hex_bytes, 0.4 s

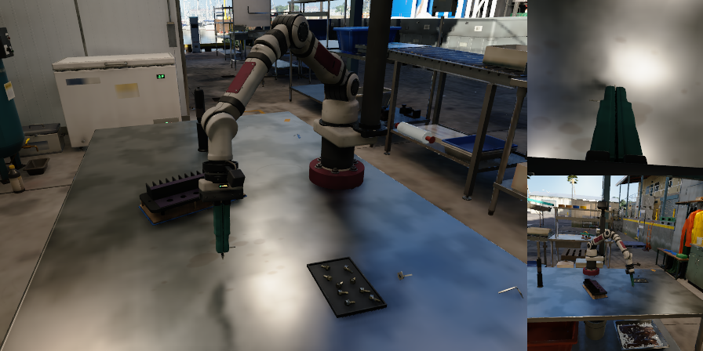R -93 427 629, -1 97 -25, -93 -11 -35, 0. Camera 480, -1 40 92, 100 2 0

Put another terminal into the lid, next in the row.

6BF79679B74F59FA83FF7
